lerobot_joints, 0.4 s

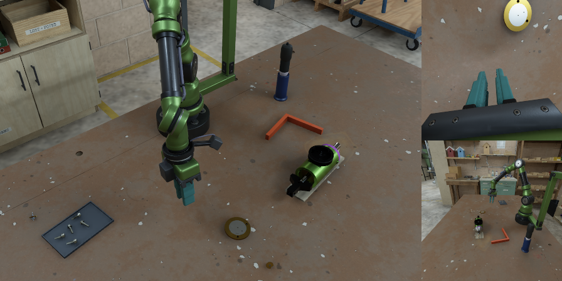R joints 52 20 16 111 -16 53 48, 320 -234 100, 9 2 -100, 99 -14 9, 19. Camera 884 -635 871, -58 49 -65, 65 76 0
{"j1.pos": 51.8, "j2.pos": 20.3, "j3.pos": 15.7, "j4.pos": 111.1, "j5.pos": -15.8, "j6.pos": 53.2, "j7.pos": 47.8, "grip.pos": 20}

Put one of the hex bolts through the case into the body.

{"j1.pos": 53.3, "j2.pos": 24.6, "j3.pos": 0.3, "j4.pos": 105.5, "j5.pos": -5.3, "j6.pos": 55.0, "j7.pos": 30.1, "grip.pos": 20}
